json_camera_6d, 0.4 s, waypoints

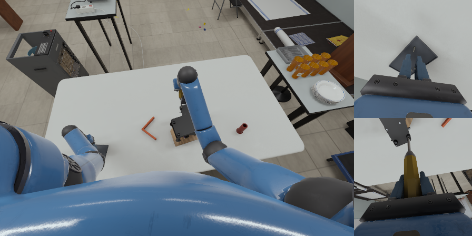R 24 -163 785, -7 0 100, -99 15 -7, 36. L -544 200 940, 6 56 82, 87 -44 24, 15. Base. Camera 977, 0 -46 -89
{"right": {"position": [0.024, -0.163, 0.785], "rotation": [0.149, 0.989, 0.008, -0.986, 0.149, -0.073], "gripper": 0.036}, "left": {"position": [-0.544, 0.200, 0.940], "rotation": [-0.495, -0.700, 0.515, 0.867, -0.439, 0.236], "gripper": 0.015}, "base": [0.000, 0.000, 0.000]}

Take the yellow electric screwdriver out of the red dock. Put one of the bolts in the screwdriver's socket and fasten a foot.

{"right": {"position": [0.023, -0.161, 0.791], "rotation": [0.149, 0.989, 0.007, -0.986, 0.149, -0.073], "gripper": 0.027}, "left": {"position": [-0.544, 0.210, 0.959], "rotation": [-0.507, -0.693, 0.512, 0.860, -0.450, 0.243], "gripper": 0.010}, "base": [0.000, 0.000, 0.000]}
